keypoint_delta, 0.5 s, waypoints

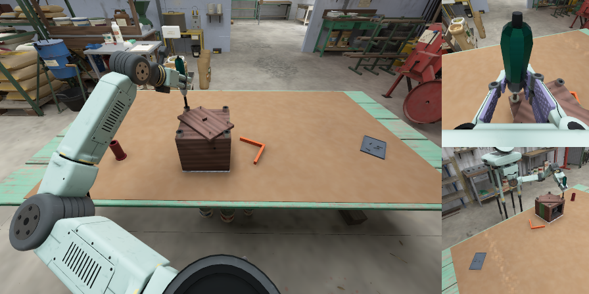R -146 253 635, 31 47 82, 94 0 -35, 28. Base. Head 0 43. Camera 565, 0 68 73, 100 0 0

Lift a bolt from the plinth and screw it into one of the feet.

R500508502526502490473502509 B500500500
